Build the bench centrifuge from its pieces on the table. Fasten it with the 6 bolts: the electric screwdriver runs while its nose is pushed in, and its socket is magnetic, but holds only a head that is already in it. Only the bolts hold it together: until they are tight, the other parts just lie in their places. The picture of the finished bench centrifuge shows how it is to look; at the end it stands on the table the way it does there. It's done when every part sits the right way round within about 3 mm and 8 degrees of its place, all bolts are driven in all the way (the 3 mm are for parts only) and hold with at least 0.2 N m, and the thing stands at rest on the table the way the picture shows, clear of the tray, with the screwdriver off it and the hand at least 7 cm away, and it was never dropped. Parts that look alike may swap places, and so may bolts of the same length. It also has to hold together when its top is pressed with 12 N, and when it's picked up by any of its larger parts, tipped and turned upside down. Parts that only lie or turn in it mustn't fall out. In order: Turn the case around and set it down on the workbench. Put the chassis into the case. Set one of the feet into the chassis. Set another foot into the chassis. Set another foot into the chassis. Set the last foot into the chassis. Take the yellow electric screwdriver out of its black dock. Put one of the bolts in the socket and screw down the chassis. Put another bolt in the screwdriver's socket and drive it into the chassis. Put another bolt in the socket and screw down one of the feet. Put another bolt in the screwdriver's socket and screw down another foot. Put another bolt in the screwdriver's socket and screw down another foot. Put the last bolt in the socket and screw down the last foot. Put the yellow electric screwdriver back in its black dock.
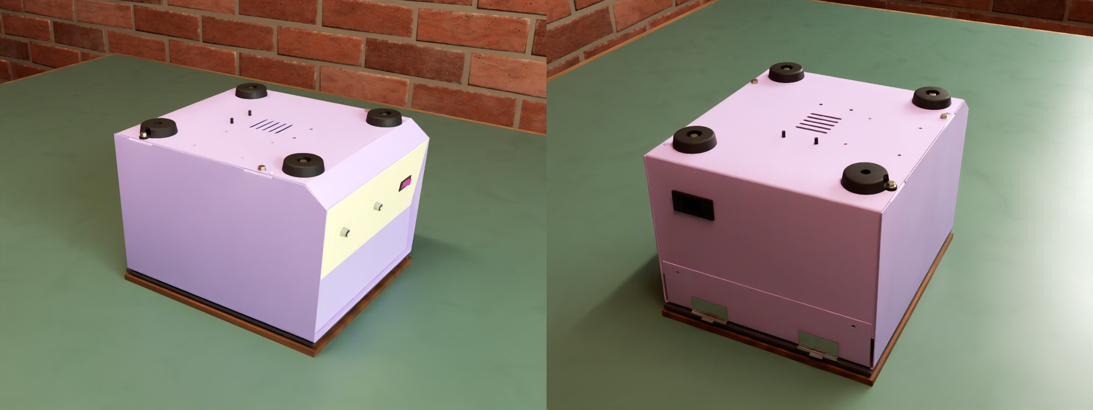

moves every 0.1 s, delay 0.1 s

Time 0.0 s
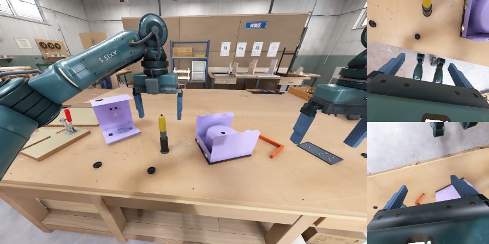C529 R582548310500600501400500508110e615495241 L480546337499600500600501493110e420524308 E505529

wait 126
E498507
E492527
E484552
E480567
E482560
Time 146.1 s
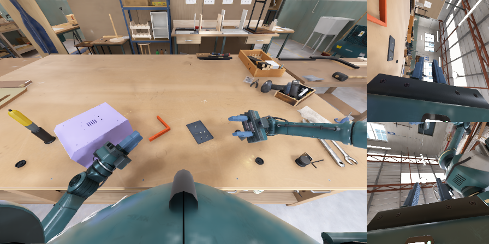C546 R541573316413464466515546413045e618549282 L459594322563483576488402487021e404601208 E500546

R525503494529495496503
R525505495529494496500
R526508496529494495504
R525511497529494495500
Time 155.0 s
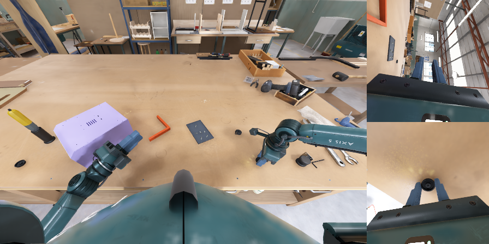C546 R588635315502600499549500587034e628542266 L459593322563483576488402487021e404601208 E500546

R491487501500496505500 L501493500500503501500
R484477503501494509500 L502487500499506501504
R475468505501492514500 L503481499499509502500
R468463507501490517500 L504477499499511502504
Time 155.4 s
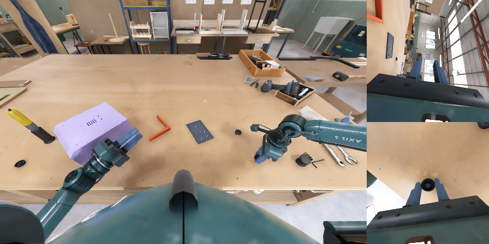C546 R583628316492600500543504590034e629541264 L460590322567484572488401489028e399599210 E500546

R463463508501489518500 L505474500499512502500
R460465509501490519500 L505475501499512502504
R459466509502491520500e497495507 L506476501499512502500
R459467509503491520500 L507477502499512502504
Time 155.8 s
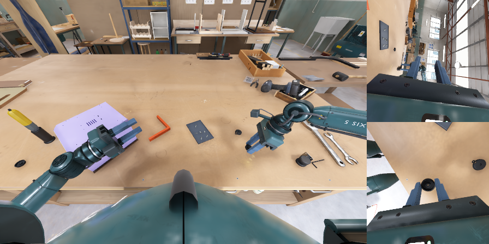C546 R567613320466594498527512596034e630539264 L462579322579487559490401492036e386591220 E500546

R457468509503491521500 L508477504499511502500e486486528
R457469509503492521500 L509479505499511502504
R456468509503493522500 L511479507499512502500
R456468508503494522500 L513481509499512503504
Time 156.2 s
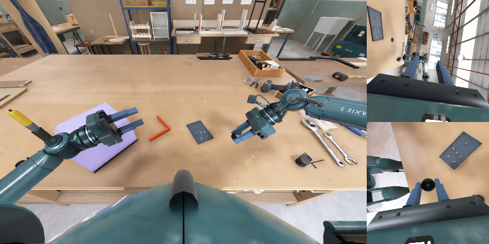C546 R549600323439579496511514598034e628539268 L465570324589491545492400495044e379584232 E500546

R456469509504495522500e492505515 L515483510499511503500
R457469510504496522500 L516485509499511502503e505498535
R455468509504497523500 L518488511499512502500
R455469509504498524500e489514516 L519493512499512502500
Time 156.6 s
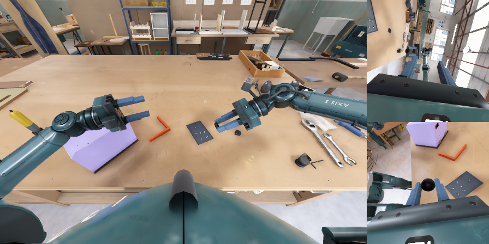C546 R529587327418556493499510599034e624542275 L472564328595495529495400498051e379581248 E500546

R455469509504499524500 L520496511500512502500
R457471509504501523500 L521501509499511502500
R458471510504502523500 L522505508499511502500
R461471509504503522500 L520507506499511502500
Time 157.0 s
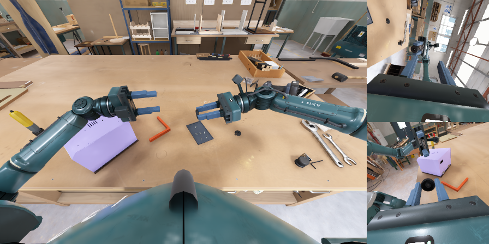C546 R510575331403525495496504600034e618551282 L481564332599498512498400500051e385584263 E500546

R468475508503503519500 L516508505499509502500
R478483506502502513500 L511506503500506502500
R490492503500501506500 L505503501
hold
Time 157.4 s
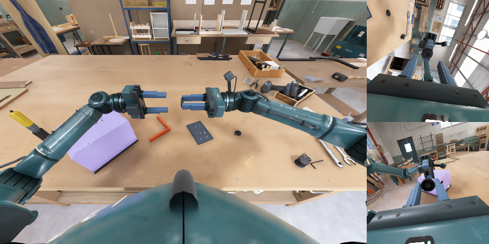C546 R497566334400502499499499600034e611561287 L487566334600501500501400501051e392585272 E500546

hold
hold
hold
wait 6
L501500500499500500503
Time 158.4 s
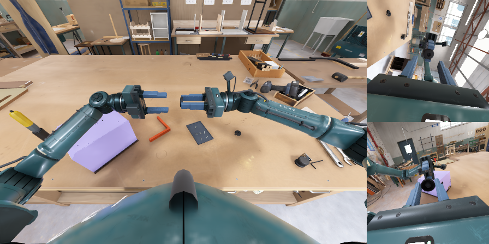C546 R497566334400502499499500600034e610562287 L487567334600501501501400501051e392585272 E500546

L505500500
L511499501500500500495
L519498501
L524497501500500500496
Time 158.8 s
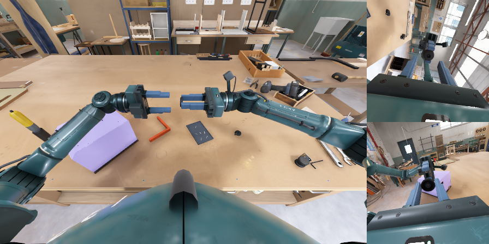C546 R497566334400502499499500600034e610562287 L490566334600501501501400501049e394586274 E500546

L522498501
L516499500
L510500500
L506499500
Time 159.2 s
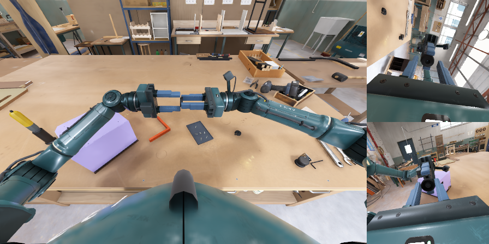C546 R497566334400502499499500600034e610562287 L498566334600501501501400502048e398587278 E500546

hold
L501500500
L500500500500500500495
hold
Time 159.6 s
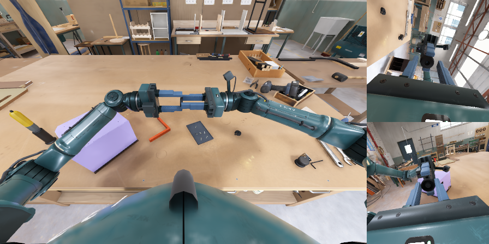C546 R497566334400502499499500600034e611562287 L499566335600501501501400501048e399587278 E500546

L500500500500500500495
hold
L500500500500500500495
hold
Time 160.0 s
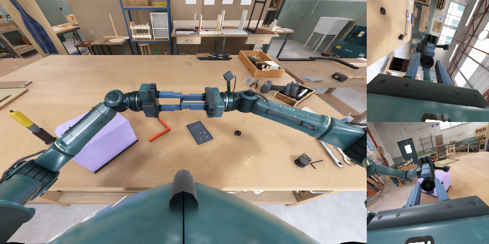C546 R497566334400501499499500600034e610562287 L499566335600501501501400501035e399587278 E500546

L500499500500500500495
hold
hold
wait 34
R500501500500500500514
